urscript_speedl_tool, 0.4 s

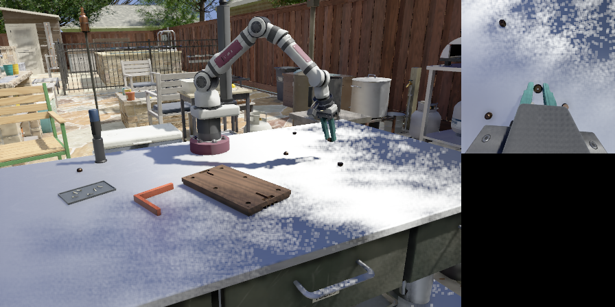R 370 364 1274, 28 94 22, 62 0 -78, 19. Camera 444, -1 31 95, 100 3 0

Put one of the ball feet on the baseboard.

speedl(in_tool([-0.210, 0.072, -0.072, -0.08, 0.00, 0.26]), a=5)
rq_move(205)
